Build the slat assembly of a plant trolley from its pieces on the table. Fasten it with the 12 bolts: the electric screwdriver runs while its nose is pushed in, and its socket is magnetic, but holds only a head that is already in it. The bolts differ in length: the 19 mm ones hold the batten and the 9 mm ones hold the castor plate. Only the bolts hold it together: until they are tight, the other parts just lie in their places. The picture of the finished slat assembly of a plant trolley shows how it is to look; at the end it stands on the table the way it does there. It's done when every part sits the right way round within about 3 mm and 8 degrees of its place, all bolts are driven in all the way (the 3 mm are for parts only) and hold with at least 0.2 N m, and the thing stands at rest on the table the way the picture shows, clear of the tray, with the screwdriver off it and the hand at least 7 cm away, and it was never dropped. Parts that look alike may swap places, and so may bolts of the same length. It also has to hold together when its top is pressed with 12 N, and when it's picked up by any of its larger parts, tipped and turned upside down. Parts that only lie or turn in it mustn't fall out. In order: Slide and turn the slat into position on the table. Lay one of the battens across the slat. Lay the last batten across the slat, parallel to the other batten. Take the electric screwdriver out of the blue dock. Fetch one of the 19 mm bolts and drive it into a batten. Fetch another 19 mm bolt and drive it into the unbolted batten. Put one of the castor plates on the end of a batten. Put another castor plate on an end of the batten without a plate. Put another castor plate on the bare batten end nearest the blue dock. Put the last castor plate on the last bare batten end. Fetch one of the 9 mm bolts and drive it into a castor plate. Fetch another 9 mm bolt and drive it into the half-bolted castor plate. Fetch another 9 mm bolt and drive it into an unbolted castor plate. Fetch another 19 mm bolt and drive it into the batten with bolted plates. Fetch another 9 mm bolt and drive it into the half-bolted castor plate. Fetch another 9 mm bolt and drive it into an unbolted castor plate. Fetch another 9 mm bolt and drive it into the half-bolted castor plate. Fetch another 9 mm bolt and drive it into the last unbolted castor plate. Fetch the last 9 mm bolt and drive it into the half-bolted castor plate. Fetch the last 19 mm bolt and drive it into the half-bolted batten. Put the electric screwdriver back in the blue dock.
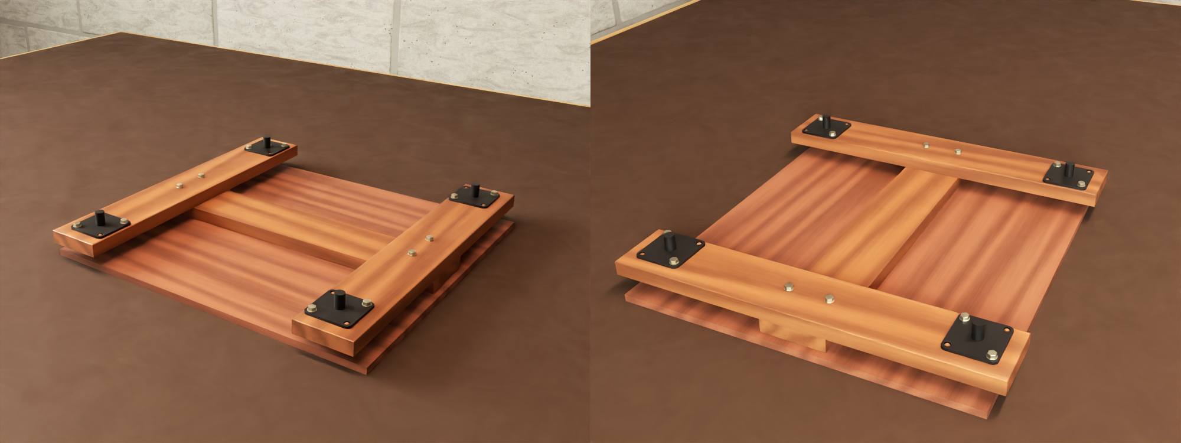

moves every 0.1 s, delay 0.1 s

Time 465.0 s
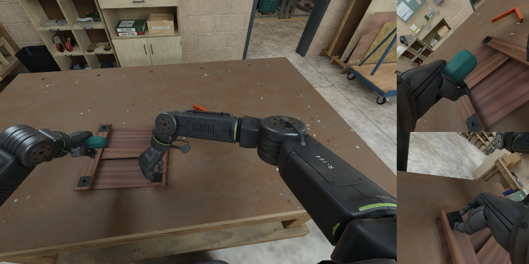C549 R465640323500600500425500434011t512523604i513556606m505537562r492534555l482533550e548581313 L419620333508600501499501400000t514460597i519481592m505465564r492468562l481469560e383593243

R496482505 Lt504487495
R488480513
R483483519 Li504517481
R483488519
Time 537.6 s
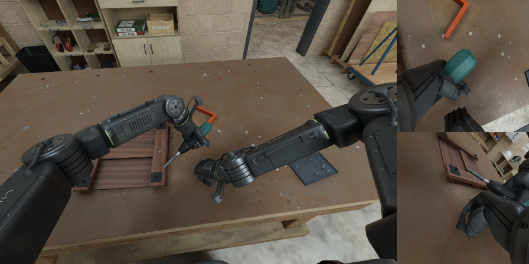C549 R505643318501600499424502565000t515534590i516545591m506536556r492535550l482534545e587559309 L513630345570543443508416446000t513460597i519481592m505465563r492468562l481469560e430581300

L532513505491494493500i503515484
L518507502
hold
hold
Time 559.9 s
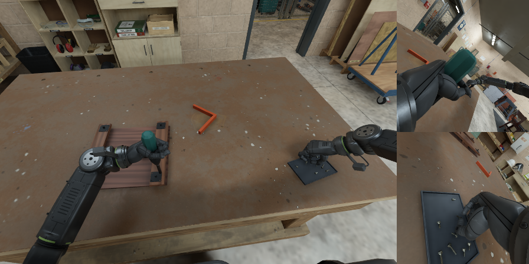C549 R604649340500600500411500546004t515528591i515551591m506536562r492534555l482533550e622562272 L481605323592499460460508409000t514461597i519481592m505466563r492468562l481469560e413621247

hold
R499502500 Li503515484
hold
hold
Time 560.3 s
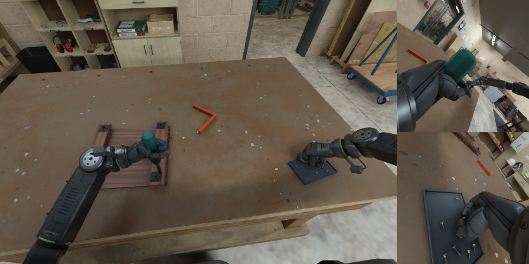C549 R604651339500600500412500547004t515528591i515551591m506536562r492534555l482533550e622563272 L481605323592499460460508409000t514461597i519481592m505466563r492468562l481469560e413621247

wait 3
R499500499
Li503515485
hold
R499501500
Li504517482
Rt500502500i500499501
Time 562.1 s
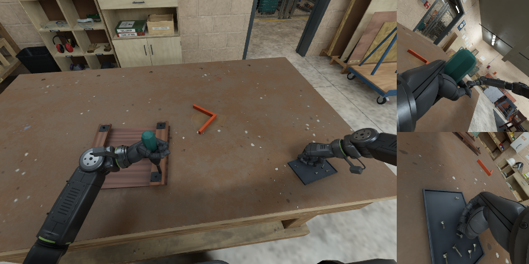C549 R604652339500600500412500547000t515534589i516546590m506536557r492534551l482533546e621563272 L481605323592499460460508409000t514461597i519481592m505466563r492468562l481469560e413621247

Rt500503499m500500497r500500498
Ri501496498r500501498l500501498 Li503515484
Rt501504498m500501498
hold
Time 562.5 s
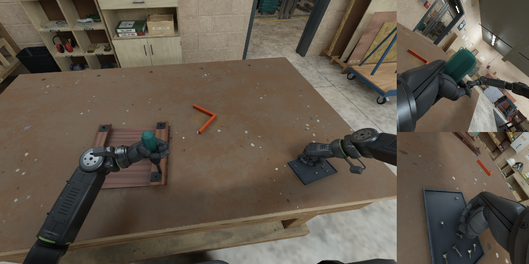C549 R604652339500600500412500547000t515534589i516545590m506536554r492534549l482534544e622563272 L481605323592499460460508409000t514461597i519481592m505466563r492468562l481469560e413621247

Rr499501499l500501499
Rm500501499
hold
Rr500501499 Li503515485
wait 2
Li504517482
hold
R499499499t500503499i500497499
R499498499m500500501
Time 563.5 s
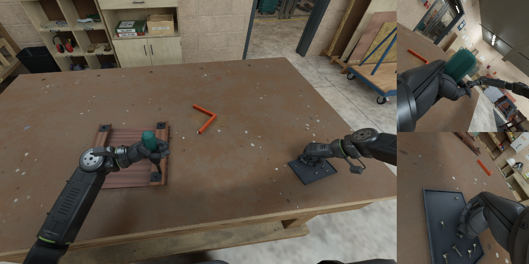C549 R604652339500600500412500547000t515534589i516545590m506538552r492536547l482535543e622563272 L481605323592499460460507409000t514461597i519480593m505466563r492468562l481469560e413621248

R499496499t500502499i500498499r500500501
R499493500m500499502l500500501 Li503516483
R499489500t500502499
R499487500i500498499r500500501
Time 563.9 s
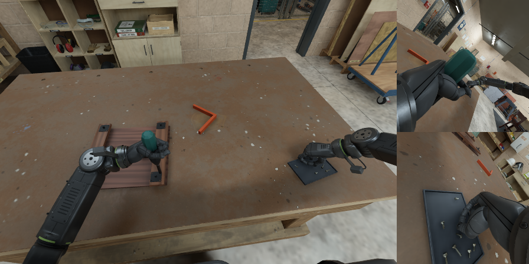C549 R604651339500600500412500547000t515534589i516545591m506538553r492536548l482535543e622563271 L481605323592499460460507409000t514461597i519481592m505466563r492468562l481469560e413621247

R499485500m500500501
R499484500m500500501l501499501
R499487500t500501499m500500502r500499501
R499491500
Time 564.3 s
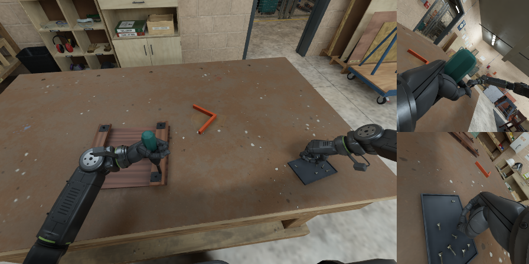C549 R604647339500600500412500547000t515534589i516546591m506537555r492536549l482535544e623561270 L481605323592499460460508409000t514461597i519481592m505466563r492468562l481469560e413621247

Li503515484
hold
hold
hold
hold
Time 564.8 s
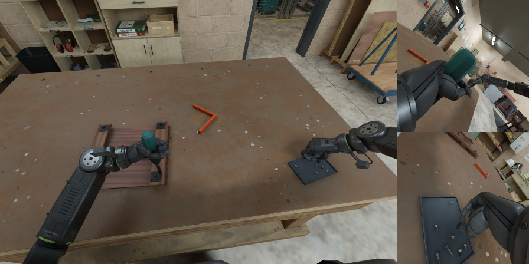C549 R604645339500600500412500547000t515534589i516545591m506537556r492535549l482534545e623561269 L481605323592499460460508409000t514461597i519481592m505466563r492468562l481469560e413621247

Ri500499500
Li503515485
hold
Rr500500501
Li504517482
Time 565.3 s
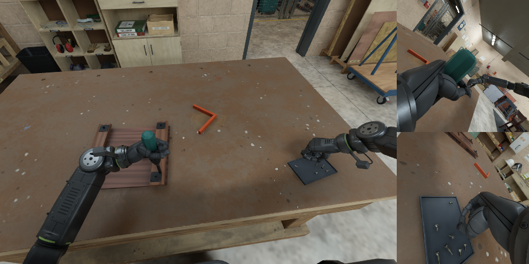C549 R604645339500600500412500547000t515534589i516545591m506537556r492535549l482534545e623561269 L481605323592499460460508409000t514461597i518480593m505466563r492468562l481469560e413621247

Ri500498499
hold
hold
hold
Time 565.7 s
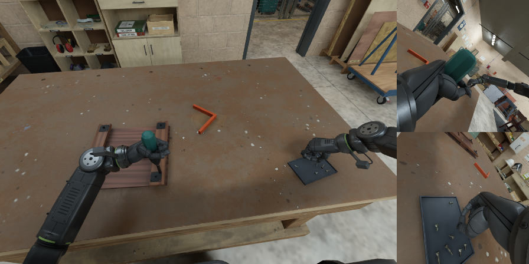C549 R604645339500600500412500547000t515534589i516545591m506537556r492535550l482534545e623561269 L481605323592499460460507409000t514461597i519480592m505466563r492468562l481469560e413621247

Li503516483
hold
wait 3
Rt501502500
hold
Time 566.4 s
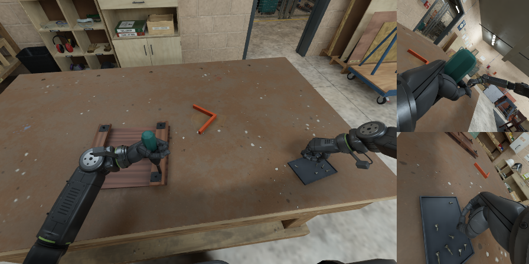C549 R604645339500600500412500547000t515534589i516545591m506537556r492535550l482534545e623561269 L481605323592499460460508409000t514461597i519481592m505466563r492468562l481469560e413621247

Li503515484
hold
Rt500502499
hold
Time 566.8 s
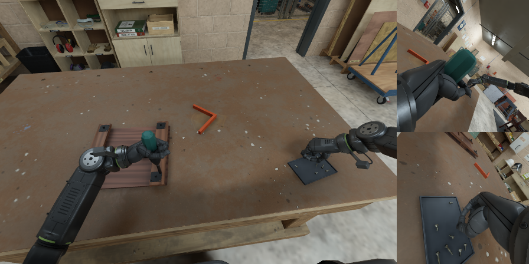C549 R604645339500600500412500547000t515534590i516545591m506537556r492535550l482534545e623561269 L481605323592499460460508409000t514461597i519481592m505466563r492468562l481469560e413621247

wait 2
Li503515485
Lt506485493
hold
Lt506486493i504517482
Lt506486494
hold
R499499499
R495496497 L501500502497500500500
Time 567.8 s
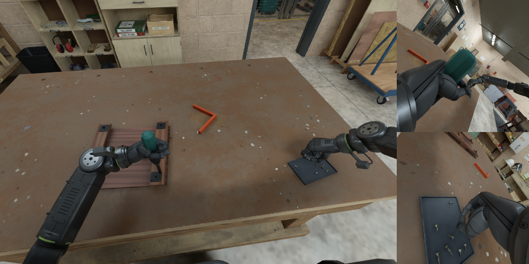C549 R604645339500600500412500547000t515534590i516545591m506537556r492535550l482534545e623561269 L481605323592499460460507409000t514461597i519480592m505466563r492468562l481469560e413621247

R488493494 L505496505494500502500i503516483
R476492490500501500500 L509496510490500506500
R464493484500502500500 L514498515487499510500
R455494480 L518503518484500513500
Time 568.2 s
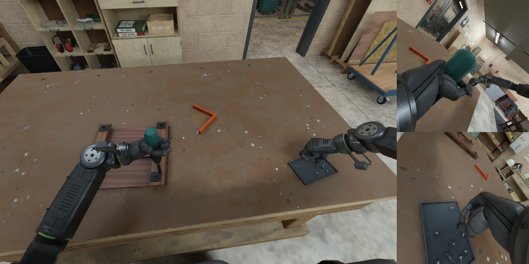C549 R600643337500600500412500547000t515534590i516545591m506537556r492535550l482534545e624560267 L483604324591501460460500409000t513461597i518481592m505466563r492468562l481469560e412620249

R450495478500502501500 L521506521483499515500
R448495478500503501500 L521509522482499517500
R446496479500503501500 L521511522481499518500
R446496478500503501500 L521509521481499518500
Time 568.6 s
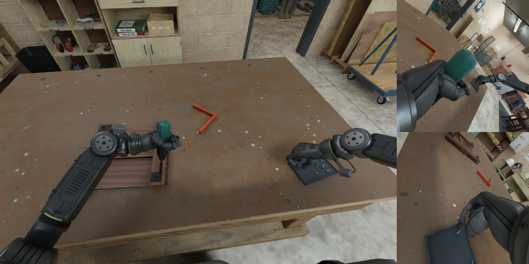C549 R585642331500600500413500550000t515534590i516545591m506537556r492535550l482534545e626559262 L489607331591508458461478411000t513461597i519481592m505466563r492468562l481469560e411615259

R446497478 L521505521481499518500i503515484
R446497478500503501500 L523504520481498518500
R445497479 L527506519481498519500
R445497481500503501500e494502519 L532512518481498519500
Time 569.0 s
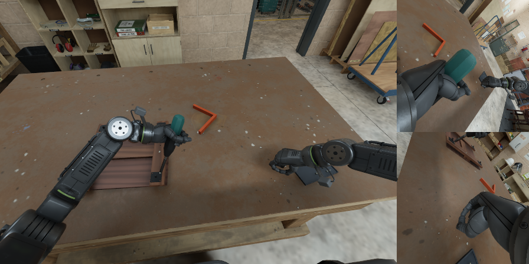C549 R568641325500600500415500552000t515534590i516545591m506537556r492535550l482534545e625559262 L496610337588516456468453418000t513461597i519481592m505466563r492468562l481469560e412609271

R444498483500503501500 L536518517482498519500t506485493
R446498484500504501500 L537522516482498519500
R446499485 L536525514482499519500e536479536
R446499486501504500500 L535529511482499519500t506486494i503515485e535474536
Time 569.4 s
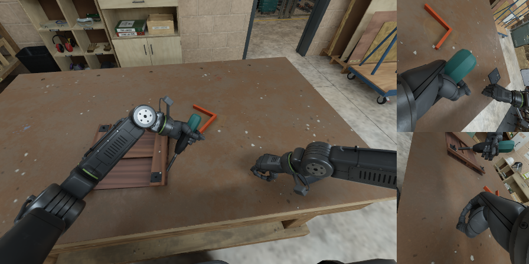C549 R551641320500600499417500555000t515534590i516545591m506537556r492535550l482534545e623560268 L507616343585523453480432430000t513460597i519481591m505466563r492468562l481469560e421604282

R445499488501504500500 L534532509482499519500e536470535
R444499490501504500500 L530534508483498518500e538468532
R444500491501504501500 L527533507484498517500i504517482e541468528
R444501493500505501500 L521528506487498514500
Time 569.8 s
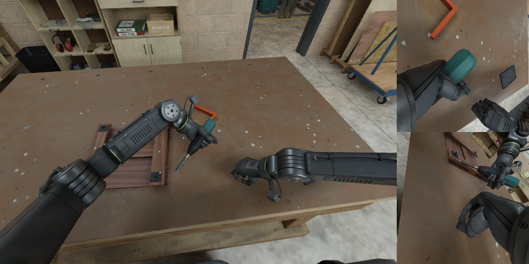C549 R534641317501600499419501558000t515534590i516545591m506537556r492535550l482534545e618565278 L518627345581528448494416446000t513460597i518480593m505466563r492468562l481469560e433595293

R444501494500505501500e464523539 L515521505491499511500e535479515
R445502498500505500500 L509512503495499508500m501500496
R446503500500505500500
R454503502
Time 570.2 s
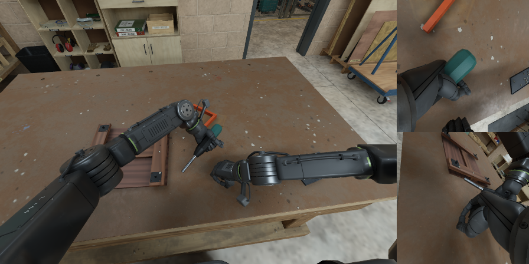C549 R517642316500600499422501562000t515534590i516545591m506537556r492535550l482534545e608572290 L523634347578531445504411455000t513460597i519480592m505466563r492468562l481469560e444589298

R463502503500503500500 Li503516483
R476501502
hold
Li504516483
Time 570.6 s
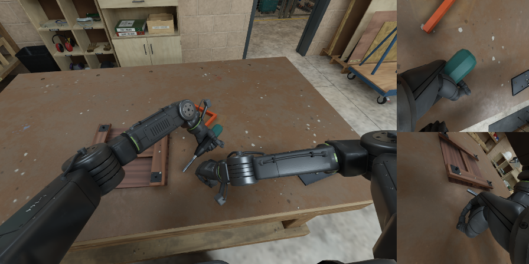C549 R506643317501600498424501565000t515534590i516545591m506537556r492535550l482534545e597578298 L523634347578532446505411455000t513460597i518480592m505466563r492468562l481469560e445588299

hold
R499499499
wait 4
Li503516484
hold
hold
R498499499 Lt507486494i504517481
R493494498
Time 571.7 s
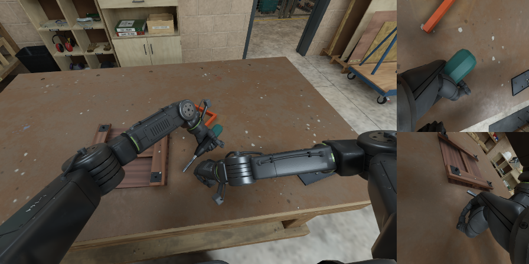C549 R505643317500600499424501565000t515534590i516545591m506537556r492535550l482534545e596578299 L523634347578532446505411455000t513460597i518480593m505466563r492468562l481469560e445588299

R485488498
R473482499 Li503516484
R464478500e467496522
R457480506
